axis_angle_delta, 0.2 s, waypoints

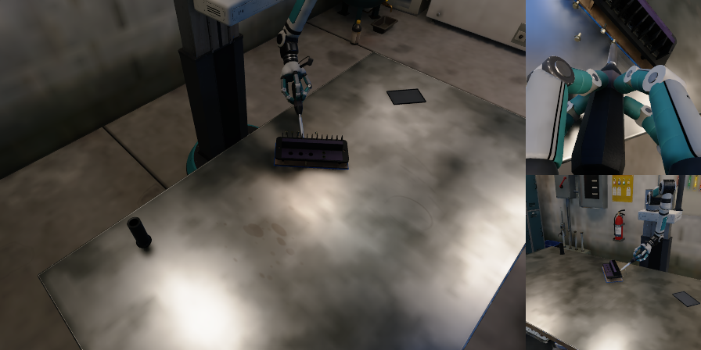R 418 -4 105, 65 -49 -58, -72 -65 -26, 26, tips 0 -22 143, 15 -5 143, 5 17 142, -19 15 144, -25 -11 145. Base. Camera 1103 -917 973, -45 46 -76, 73 69 -1

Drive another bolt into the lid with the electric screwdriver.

position: 0.2 -0.5 -0.1; rotation: 0.16 -0.06 0.99 1.9; gripper: 1.1; thumb: -0.3 2.4 -1.5; index: -2.6 0.8 -1.9; middle: -0.9 -2.5 -1.8; ring: 2.1 -3.4 -3.2; little: 3.8 1.8 -3.2
base: 0.0 0.0 0.0
